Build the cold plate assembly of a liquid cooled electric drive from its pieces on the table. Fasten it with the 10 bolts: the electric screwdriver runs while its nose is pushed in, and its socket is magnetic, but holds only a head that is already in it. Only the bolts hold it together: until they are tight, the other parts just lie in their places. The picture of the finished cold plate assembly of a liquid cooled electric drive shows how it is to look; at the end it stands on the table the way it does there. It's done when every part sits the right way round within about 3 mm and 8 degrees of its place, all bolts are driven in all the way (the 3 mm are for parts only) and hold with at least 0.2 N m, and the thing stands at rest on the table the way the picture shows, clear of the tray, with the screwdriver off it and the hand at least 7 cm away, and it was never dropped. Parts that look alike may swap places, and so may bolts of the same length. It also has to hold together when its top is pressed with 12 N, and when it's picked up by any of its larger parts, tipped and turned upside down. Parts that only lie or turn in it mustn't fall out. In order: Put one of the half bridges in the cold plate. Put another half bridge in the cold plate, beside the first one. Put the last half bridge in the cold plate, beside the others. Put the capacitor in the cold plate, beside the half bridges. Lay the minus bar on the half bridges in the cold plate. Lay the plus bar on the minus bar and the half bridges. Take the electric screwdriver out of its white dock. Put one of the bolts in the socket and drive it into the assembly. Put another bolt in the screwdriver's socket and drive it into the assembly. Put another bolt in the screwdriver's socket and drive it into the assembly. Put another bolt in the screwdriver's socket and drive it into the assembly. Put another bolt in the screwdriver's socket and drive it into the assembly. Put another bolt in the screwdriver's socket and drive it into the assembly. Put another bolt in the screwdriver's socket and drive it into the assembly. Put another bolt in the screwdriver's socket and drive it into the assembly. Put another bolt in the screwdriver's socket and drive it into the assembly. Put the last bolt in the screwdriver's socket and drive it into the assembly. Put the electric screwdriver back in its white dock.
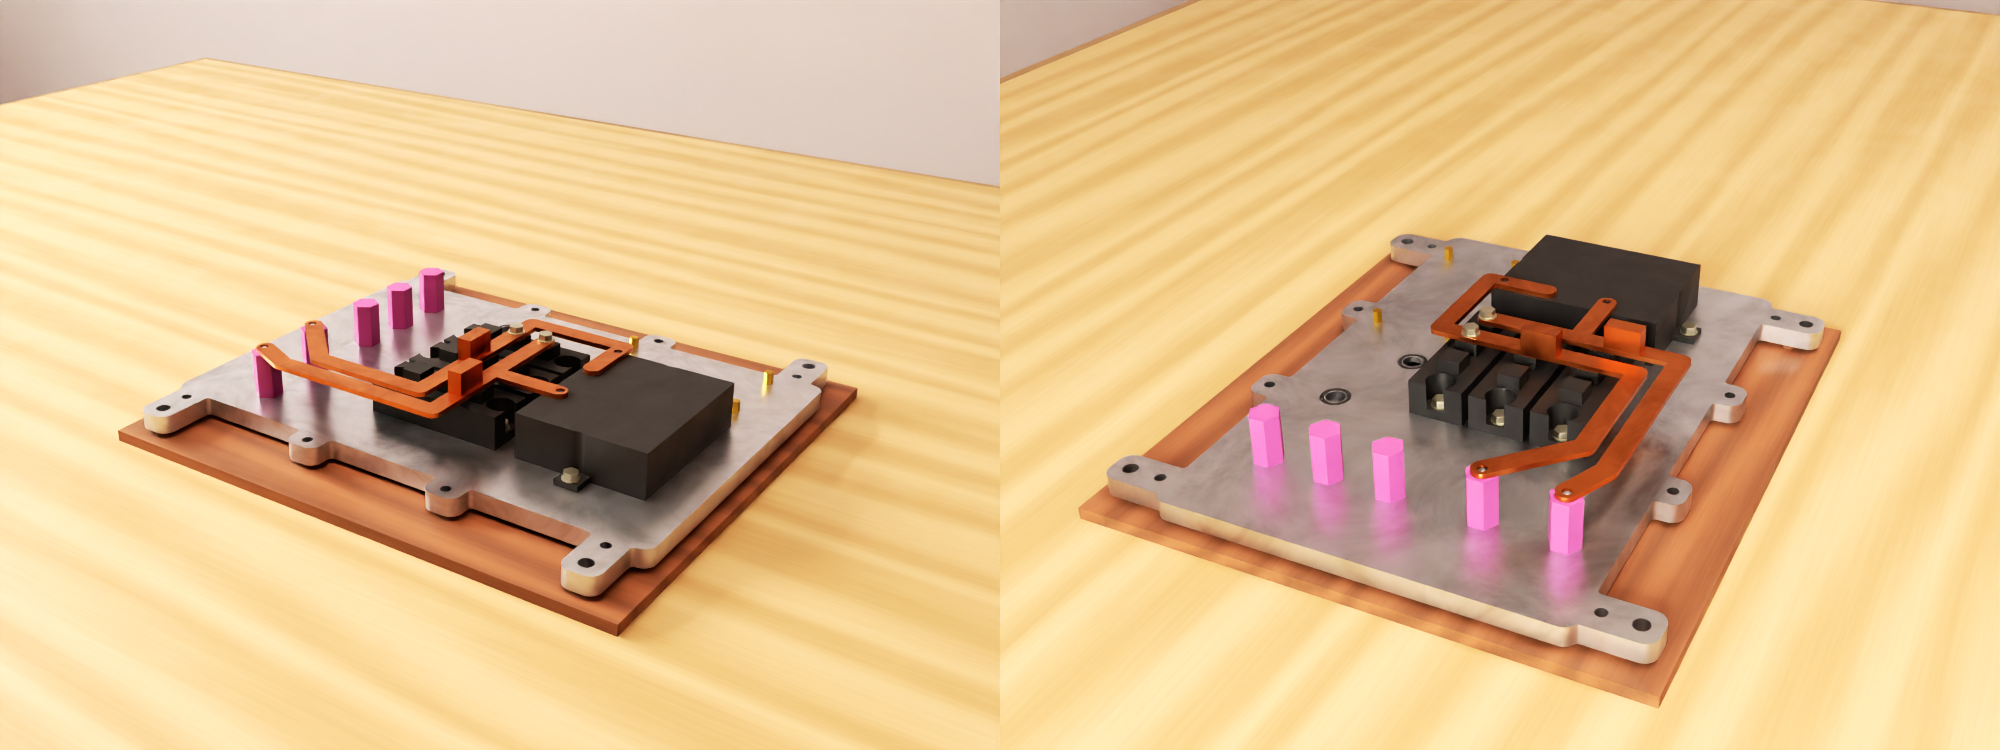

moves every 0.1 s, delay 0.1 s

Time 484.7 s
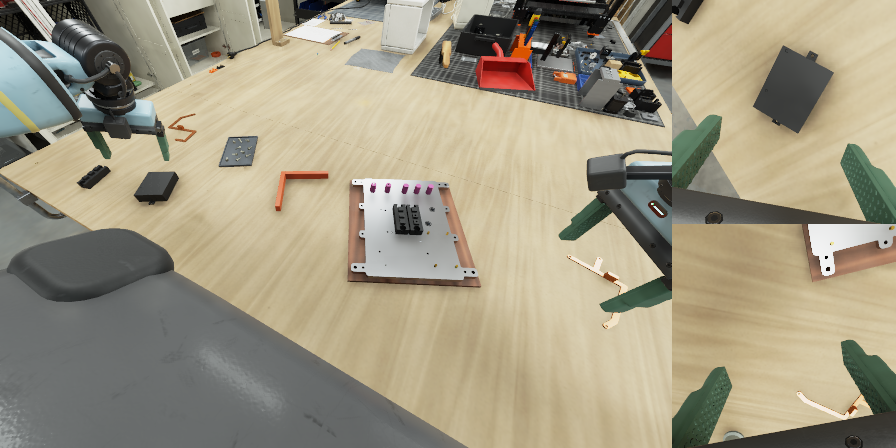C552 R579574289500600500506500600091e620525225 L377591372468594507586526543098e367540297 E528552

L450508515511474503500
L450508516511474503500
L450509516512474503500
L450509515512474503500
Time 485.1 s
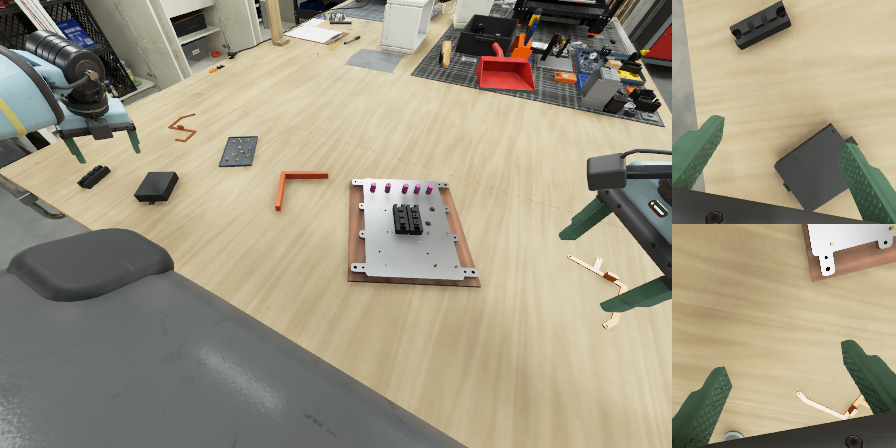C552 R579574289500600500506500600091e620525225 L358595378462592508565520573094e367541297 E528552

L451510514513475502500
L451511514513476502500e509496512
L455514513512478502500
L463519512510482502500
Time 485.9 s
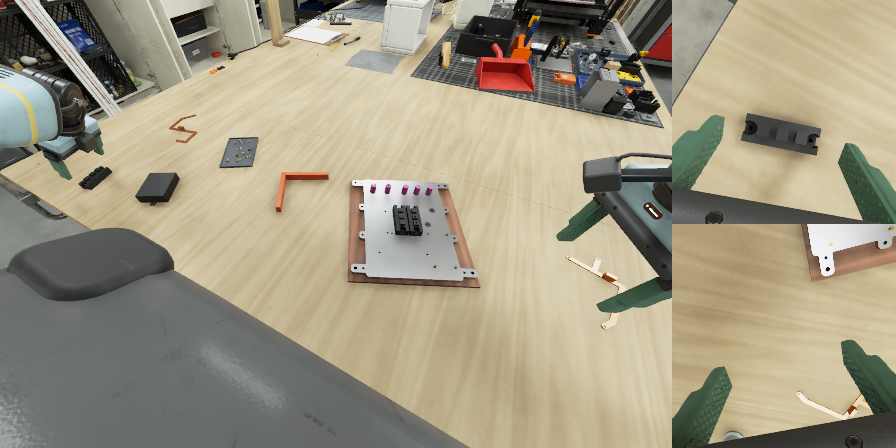C552 R579574290500600500506500600091e620526225 L330608386454588510521501598094e376543308 E528552

hold
hold
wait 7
L500503500
L498510499
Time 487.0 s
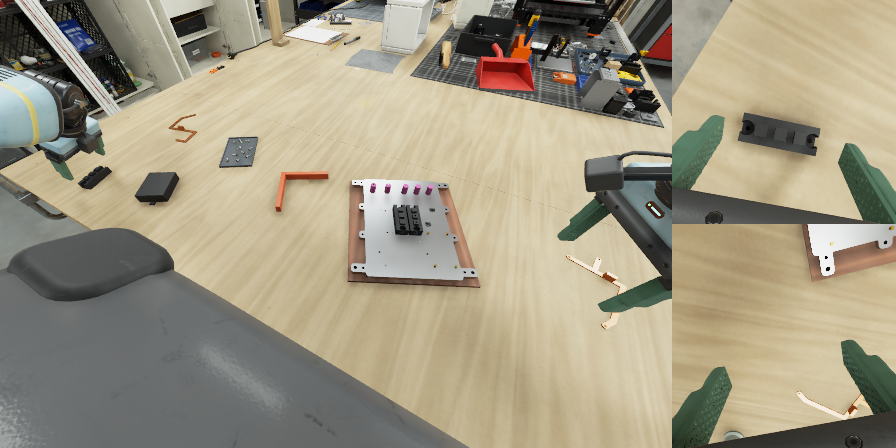C552 R579574290500600500506500600091e620526225 L330609386454588510522500598094e376543308 E528552

L497516500
L496520501
L496520501
L497513501
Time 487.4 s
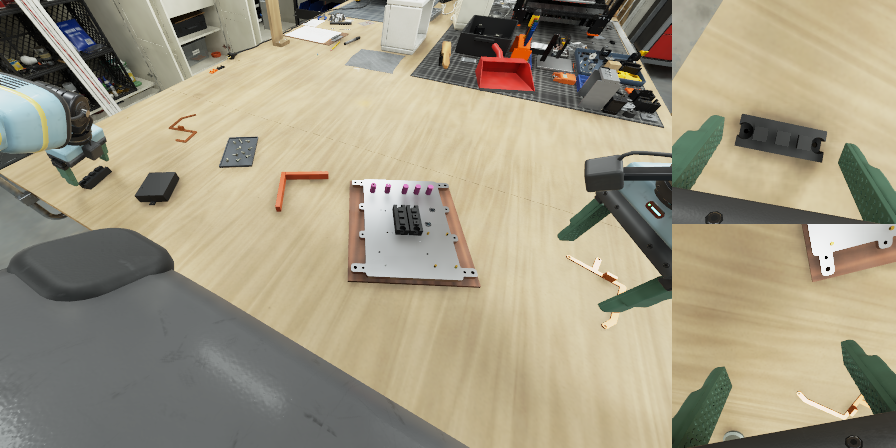C552 R579574290500600500506500600091e620526225 L329617386454588510522500598094e380547311 E528552

L498507500
L499505501
L499504500
hold
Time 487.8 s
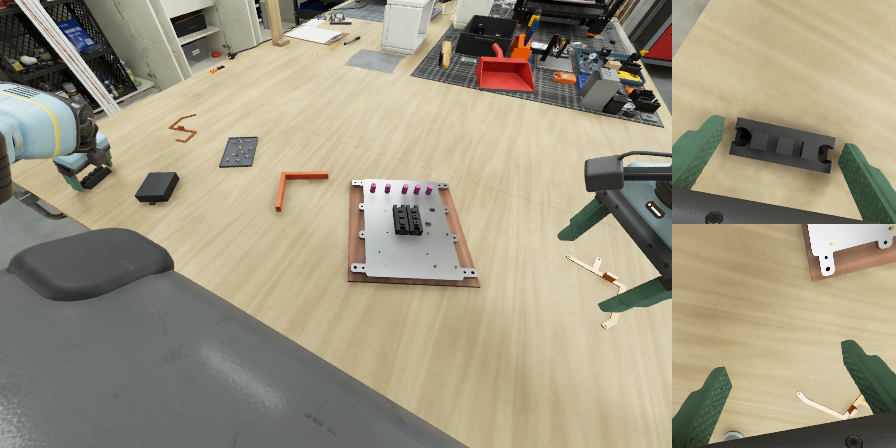C552 R579574290500600500506500600091e620526225 L328620386454588510522500598094e381549312 E528552

L500501500
L500500500500500500473
L500500500
hold
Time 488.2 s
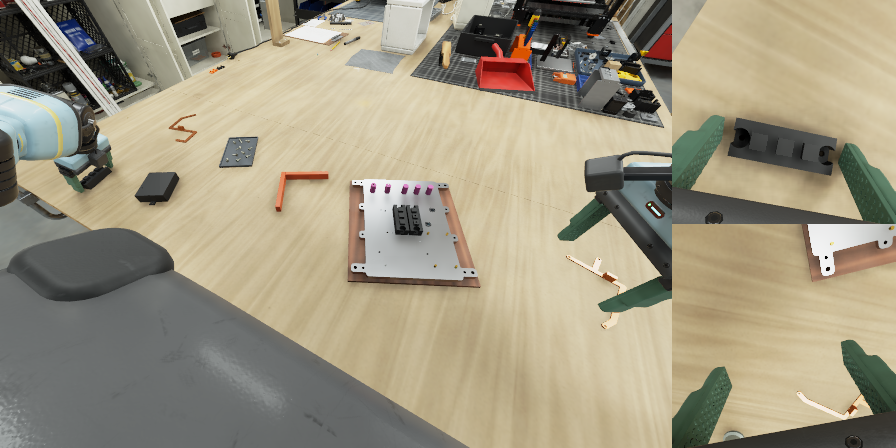C552 R579574290500600500506500600091e620526225 L328620386454588510522500598084e381549312 E528552

hold
hold
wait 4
L500495500
L500489500
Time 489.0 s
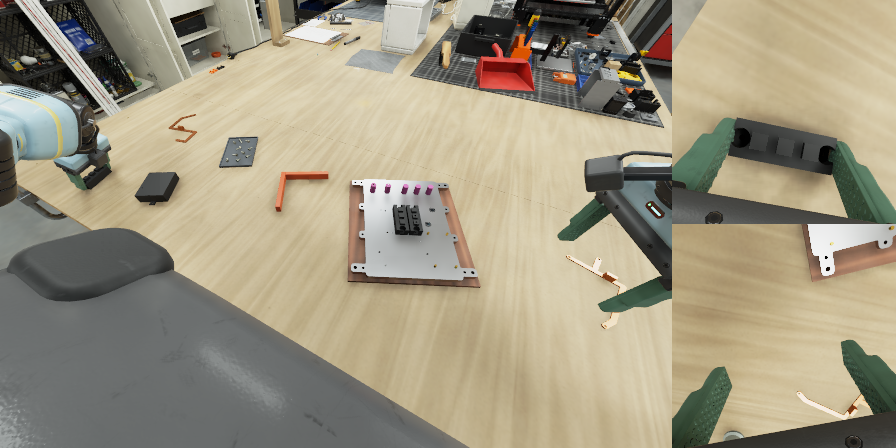C552 R579574290500600500506500600091e620526225 L328620386454588510522500598076e381548312 E528552

L499485500
L498486500
L499491500
hold
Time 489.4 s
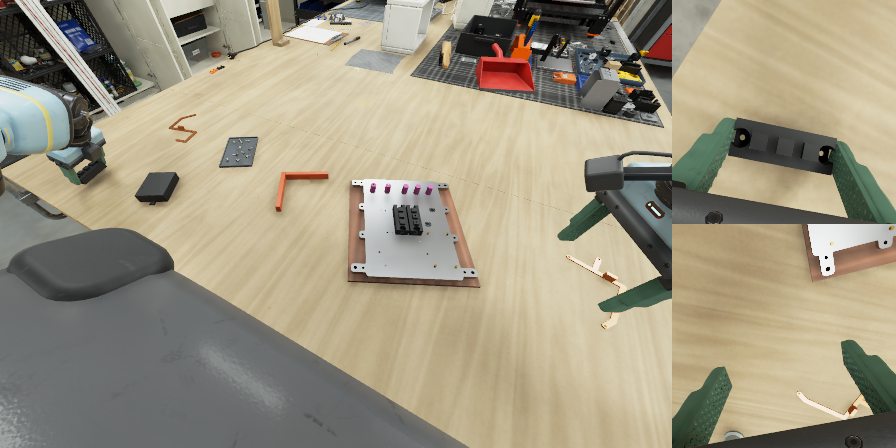C552 R579574290500600500506500600091e620526225 L327614386454588510522500598076e379546311 E528552

hold
hold
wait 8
L500495500
L501487499
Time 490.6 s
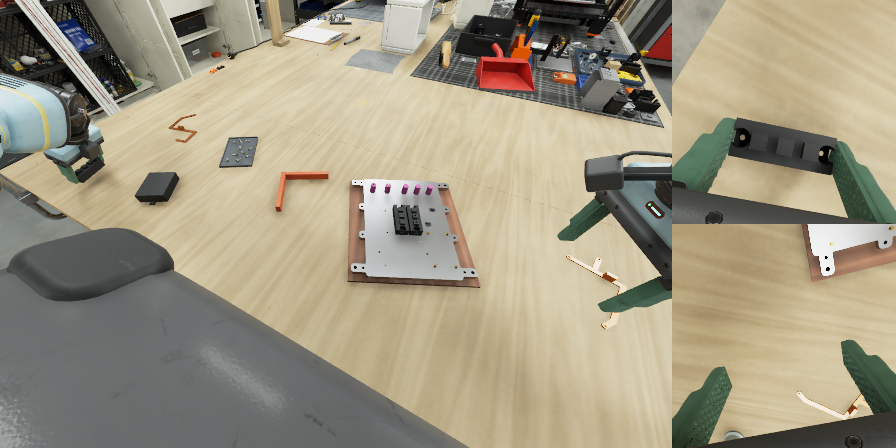C552 R579574290500600500506500600091e620526225 L327613386454588510522500598076e379545311 E528552

L507479497499500498500
L518472493496500495500
L530474489493500491500
L540483484490499487500
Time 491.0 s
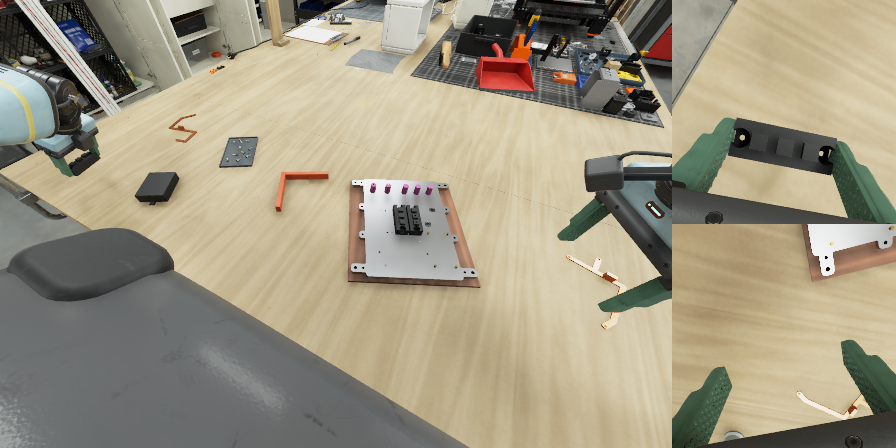C552 R579574290500600500506500600091e620526225 L333604384459591507522503598076e374541306 E528552

L546491480488499484500
L549493479488499483500
L550494480489500483500
L550495480489500483500
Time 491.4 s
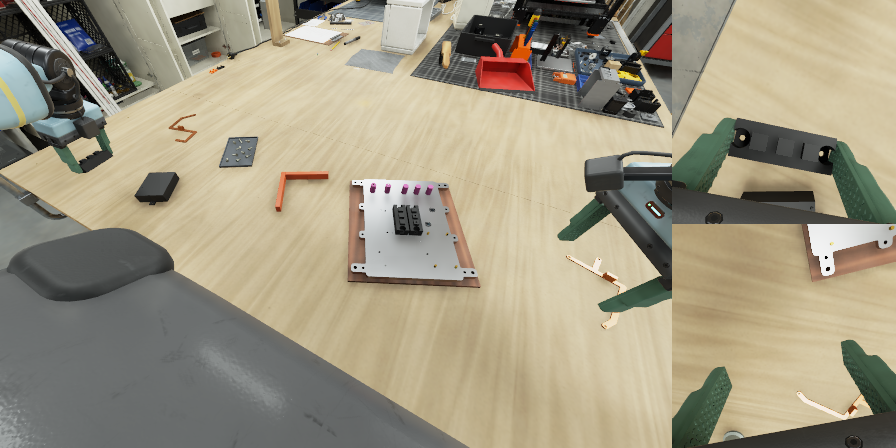C552 R579574290500600500506500600091e620526225 L352599376480598492523513596076e372539304 E528552

L550495480488500482500
L550495480488500482500
L551495480489499482500
L551494480490499482500e499497499
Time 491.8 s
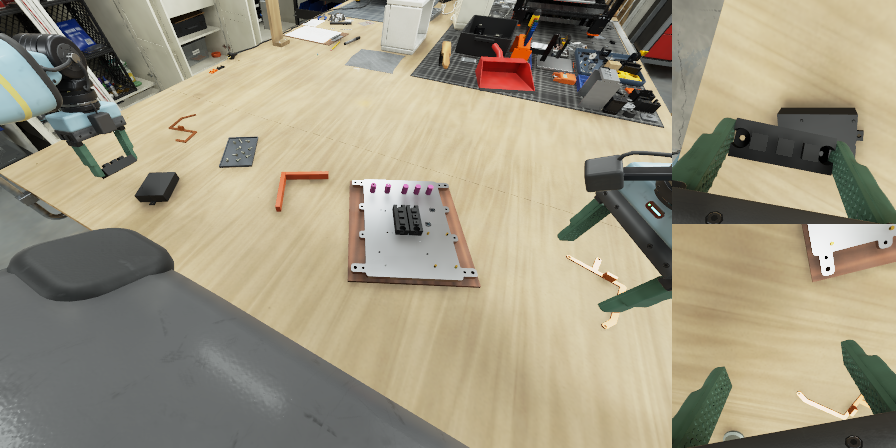C552 R579574290500600500506500600091e620526225 L373597368504597476528522594076e372540303 E528552

L550493481490499482500
L550493482490500482500
L550494481490500482500
L549494481490499481500
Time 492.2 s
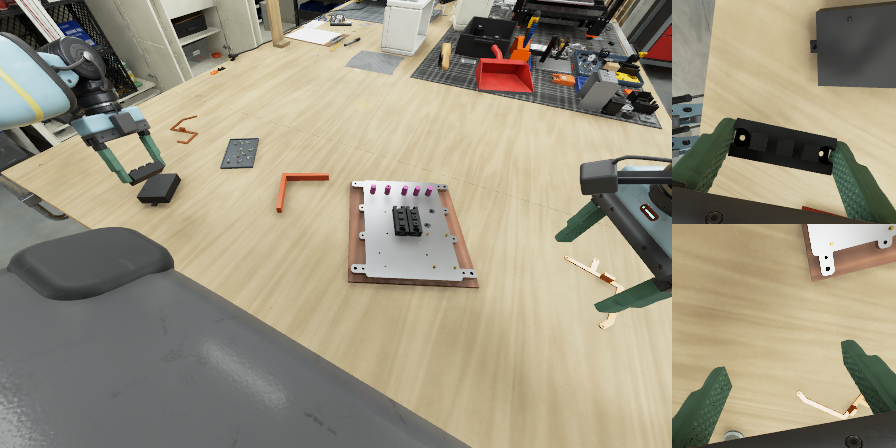C552 R580576290500600500506500600091e620526225 L397595359531587461534528590076e372540303 E528552

L546494482490498482500
L544495483491499483500
L538496486493499486500
L527496489495499490500
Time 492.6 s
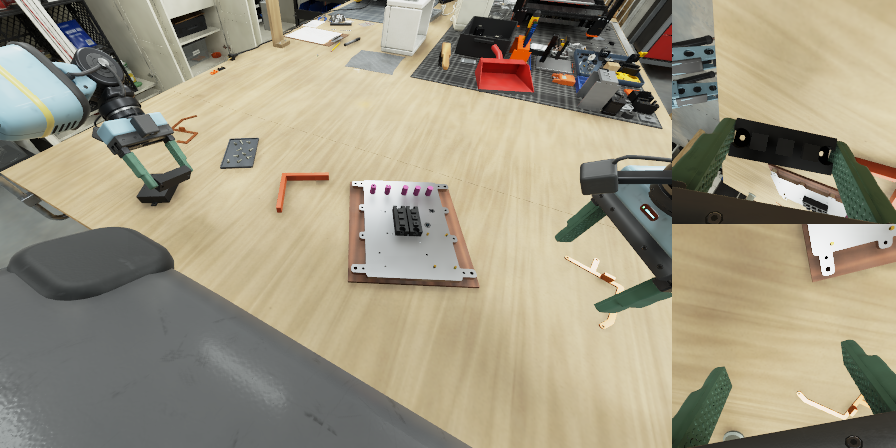C552 R580576290500600500506500600091e620526225 L415593352550572452540530587076e372542303 E528552

L516497493497499493500
L507499497
hold
hold
